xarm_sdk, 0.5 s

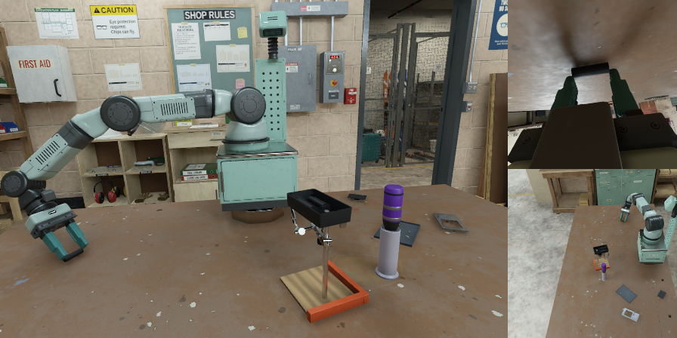R 221 -521 29, 29 58 -76, -89 45 0, 48. Camera 917 -73 391, -97 7 -24, 8 100 -4
arm.set_servo_cartesian([221.2, -520.9, 29.2, 179.9, 40.5, -116.9])
arm.set_gripper_position(432)

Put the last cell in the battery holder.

arm.set_servo_cartesian([231.1, -486.3, 81.3, 180.0, 40.5, -114.6])
arm.set_gripper_position(342)
